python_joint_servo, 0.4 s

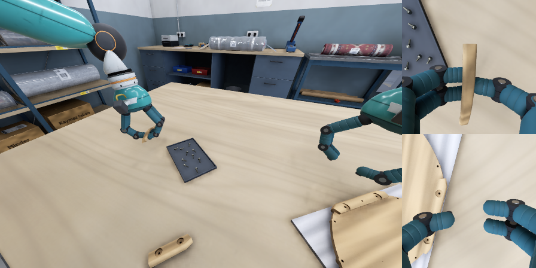R joints 75 51 -72 88 96 -75 -11, 465 -137 89, -15 22 -96, 51 85 12, 30, tips 0 -24 130, 12 23 131, -12 23 131. L joints 61 78 -74 104 95 -59 -25, 404 312 50, -2 -23 -97, -51 84 -19, 2, tips 0 11 128, 12 -8 130, -12 -8 130. Torso joints 482. Base. Head 26 36. Camera 187 38 292, 73 35 -59, 43 -90 0
right.servo_j([1.308, 0.884, -1.262, 1.537, 1.676, -1.310, -0.183])
right.gripper.move(0.030)
right.move_thumb(0.000, -0.024, 0.130)
right.move_index(0.012, 0.023, 0.131)
right.move_middle(-0.012, 0.023, 0.131)
left.servo_j([1.068, 1.366, -1.300, 1.812, 1.659, -1.027, -0.429])
left.gripper.move(0.002)
left.move_thumb(0.000, 0.011, 0.128)
left.move_index(0.012, -0.008, 0.130)
left.move_middle(-0.012, -0.008, 0.130)
torso.move(0.482)
base.move(0.000, 0.000, 0.000)
head.move(0.447, 0.629)

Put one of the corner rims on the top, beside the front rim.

right.servo_j([1.111, 1.039, -1.136, 1.826, 1.729, -1.017, -0.447])
right.move_thumb(0.000, -0.025, 0.130)
left.servo_j([1.092, 1.265, -1.304, 1.853, 1.723, -0.939, 0.323])
left.gripper.move(0.000)
left.move_thumb(0.000, 0.007, 0.127)
left.move_index(0.012, -0.003, 0.127)
left.move_middle(-0.012, -0.005, 0.129)
